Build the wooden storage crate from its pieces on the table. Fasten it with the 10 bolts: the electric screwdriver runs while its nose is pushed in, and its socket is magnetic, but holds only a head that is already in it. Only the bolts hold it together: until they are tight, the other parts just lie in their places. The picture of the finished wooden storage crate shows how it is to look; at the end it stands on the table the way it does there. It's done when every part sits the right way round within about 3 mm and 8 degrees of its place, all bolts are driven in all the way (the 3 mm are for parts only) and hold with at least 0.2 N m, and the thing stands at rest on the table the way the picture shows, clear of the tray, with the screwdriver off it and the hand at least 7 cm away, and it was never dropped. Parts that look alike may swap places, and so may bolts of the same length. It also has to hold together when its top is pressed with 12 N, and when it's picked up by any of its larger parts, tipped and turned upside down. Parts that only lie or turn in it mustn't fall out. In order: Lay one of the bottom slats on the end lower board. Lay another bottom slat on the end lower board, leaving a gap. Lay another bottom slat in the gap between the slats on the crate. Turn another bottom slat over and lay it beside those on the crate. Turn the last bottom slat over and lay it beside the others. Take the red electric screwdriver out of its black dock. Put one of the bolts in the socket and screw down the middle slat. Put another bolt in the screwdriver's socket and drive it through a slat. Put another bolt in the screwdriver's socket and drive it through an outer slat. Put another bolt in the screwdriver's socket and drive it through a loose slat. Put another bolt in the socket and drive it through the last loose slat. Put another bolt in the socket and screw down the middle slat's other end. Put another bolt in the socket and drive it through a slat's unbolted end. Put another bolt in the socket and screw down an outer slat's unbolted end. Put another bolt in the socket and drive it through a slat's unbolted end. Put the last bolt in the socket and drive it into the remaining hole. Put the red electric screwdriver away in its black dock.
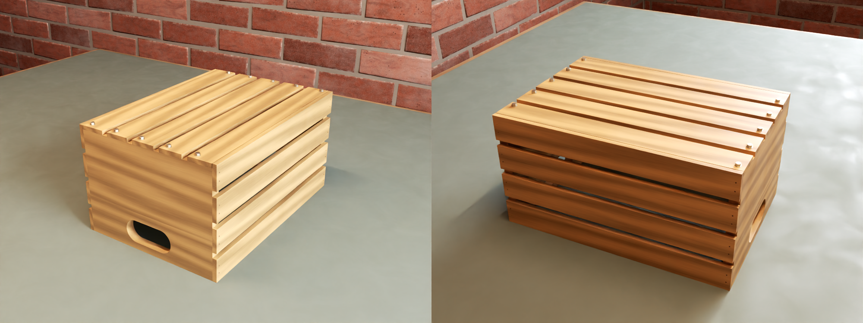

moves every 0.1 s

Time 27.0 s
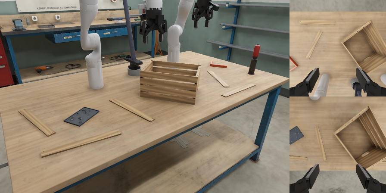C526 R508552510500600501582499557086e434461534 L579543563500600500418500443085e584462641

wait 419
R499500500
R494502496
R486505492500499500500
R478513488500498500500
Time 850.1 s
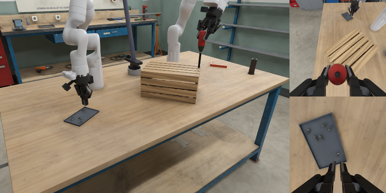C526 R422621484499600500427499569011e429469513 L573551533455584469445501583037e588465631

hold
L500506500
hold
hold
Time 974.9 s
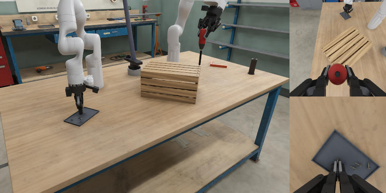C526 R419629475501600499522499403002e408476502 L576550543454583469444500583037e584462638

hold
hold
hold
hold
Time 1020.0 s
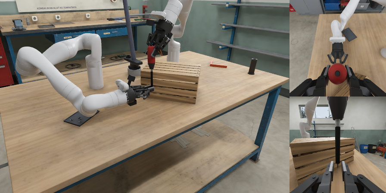C526 R504606491583499556556500417019e375564466 L504562492454583469444501583037e564479591

hold
hold
hold
hold
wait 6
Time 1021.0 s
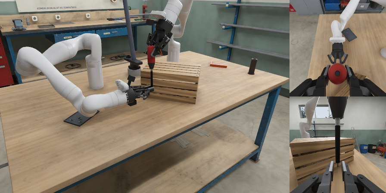C526 R504606491583499556556500417019e375564466 L504561492454583468444501583037e564479591

hold
hold
hold
hold
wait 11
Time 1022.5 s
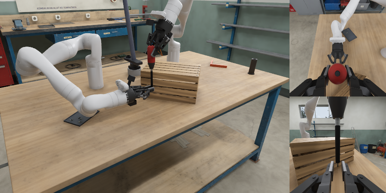C526 R504606491583499556556500417019e375564466 L504562492454583468444501583037e564479591

hold
hold
hold
hold
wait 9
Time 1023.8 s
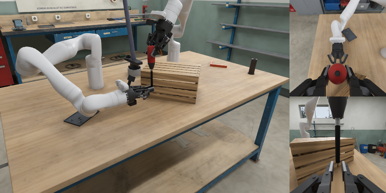C526 R504606491583499556556500417019e375564466 L504561492454583468444501583037e564479591

hold
hold
hold
hold
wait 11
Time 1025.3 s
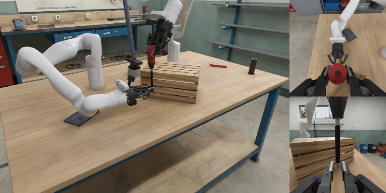C526 R504606491583499556556500417019e375564466 L504561492454583468444501583037e564479591

hold
hold
hold
hold
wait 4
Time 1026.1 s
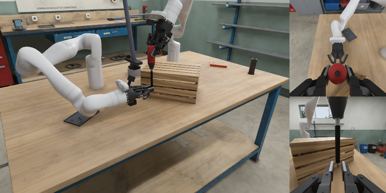C526 R504606491583499556556500417019e375564466 L504561492454583468444501583037e564479591

hold
hold
hold
hold
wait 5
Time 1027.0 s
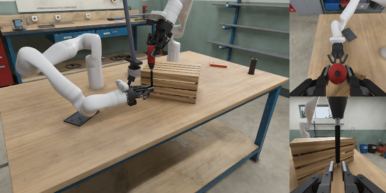C526 R504606491583499556556500417019e375564466 L504561492454583468444501583037e564479591

hold
hold
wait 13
R498500499 L500498500
R492500494 L501493500
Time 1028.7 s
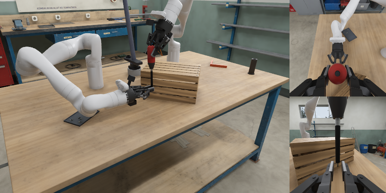C526 R504606491583499556556500417019e375564466 L504561492454583468444501583037e564479591

R484500489499501501500 L501485501
R473497484498502506500 L502475509500500501500
R465493482496502512500 L502470519499501502500
R460494482493503518500 L502469531498501503500
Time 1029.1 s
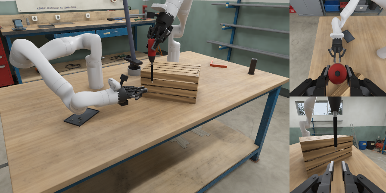C526 R493605485584508554554502416019e369553470 L505553496453582468445501583037e565475596

R458497485492504522500 L502473541498502503500
R454500484492506523500 L501477548498502504500
R451500483492506523492 L502482551498502504500
R450502484492506524500 L502486552498502504500
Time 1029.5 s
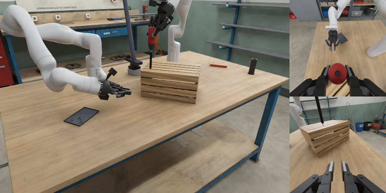C526 R474604479580541545545509411019e364521482 L506543515448578466446501584037e568465617

R451503484492506524500 L502489551498502503500
R449504484492507524500 L502493549498502503500
R448504484492508523500 L502497547498501503500
R448505485492508523500 L502500542499501503500
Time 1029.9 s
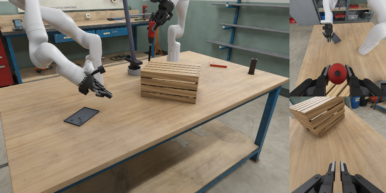C526 R455605473567567533533513407011e370496496 L506540534444575464448502585037e566459639

R449507485493508524500 L501502537499502503500
R450509485493508524500 L503504531499502502500
R452510486493509524500 L503505526499501502500
R453511487492509523500 L504507519
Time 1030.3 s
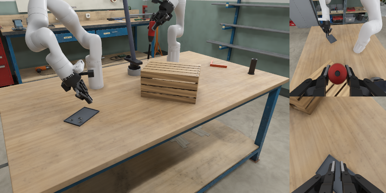C526 R430609466539591516514511402011e381482506 L507541550440571463449502586037e559457653

R458512488492508522500 L504508513500501501500
R463513489493508521500 L503506506
R470513490494507519500 L501503502
R476514492495506515500 L500501500
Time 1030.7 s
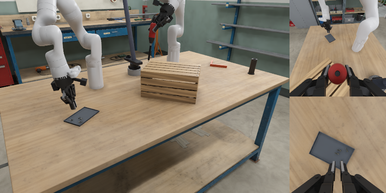C526 R414615462512599504500504400011e394475508 L508544553439571464450502587037e558457655

R482515494496504511500
R489514497498502507500
R496512499499501504500
R500508501
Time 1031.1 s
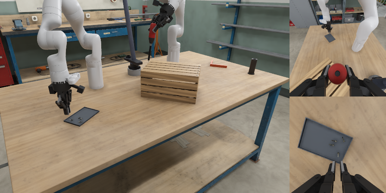C526 R408620460502600500495500400011e400476504 L508544553439571464450501587037e558457655

hold
hold
hold
hold
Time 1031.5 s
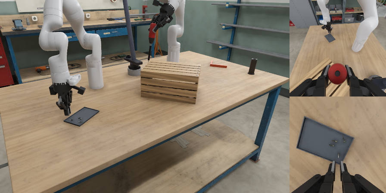C526 R408621460501600500495500400011e400476504 L508544553439571464450501587037e558457655

hold
hold
hold
hold
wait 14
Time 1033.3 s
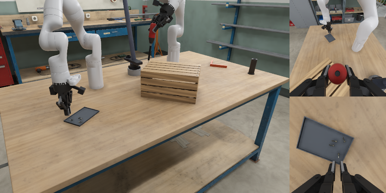C526 R408621460501600500495500400011e400476504 L508544553439571464450501587037e558457655

hold
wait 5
L500500500
L499503500
L498506501
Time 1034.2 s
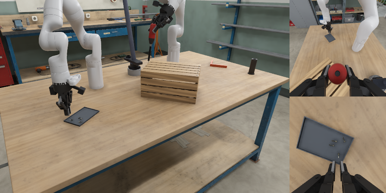C526 R408621460501600500495500400011e400476504 L508545553439571464450501587037e558457655

L499507501
L500505500
L501503500
L500503500
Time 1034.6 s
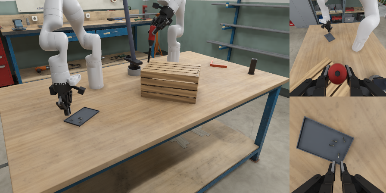C526 R408621460501600500495500400011e400476504 L508547553439571464450501587037e559457653

L500502500
L499501499500500499500
L495499497502500497500
L492498495503500495500
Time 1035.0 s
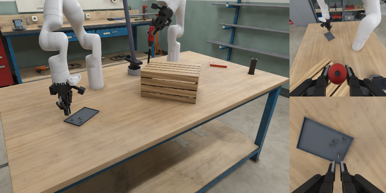C526 R408621460501600500495500400011e400476504 L507548553441572465450501587037e560457652

L490498493504500494500
L490499493504500494500
L490499494504500494500
L491499494503499495500
